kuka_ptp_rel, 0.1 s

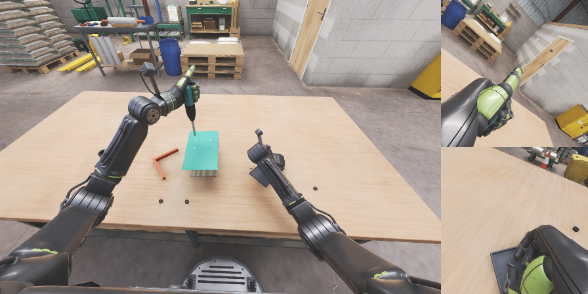R joints 31 10 -33 80 -18 -101 116, 561 -223 761, 34 2 -94, 5 -100 0, 5, tips 18 33 106, 18 61 108, 6 44 74, -10 40 66, -21 39 59. L joints 44 27 -26 103 45 -44 89, 615 68 1115, 30 -94 -12, -95 -31 2, 0, tips 65 -96 80, 23 -35 66, 5 -34 70, -11 -34 72, -28 -40 76. Torso joints 399. Base. Head 2 47. Camera 104 3 1367, 68 2 -73, 3 -100 0

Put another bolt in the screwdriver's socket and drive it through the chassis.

R: PTP_REL {A1 -0.05, A2 -0.05, A3 0.00, A4 -0.28, A5 -0.04, A6 0.27, A7 0.11}
R: GRIP(4.5)
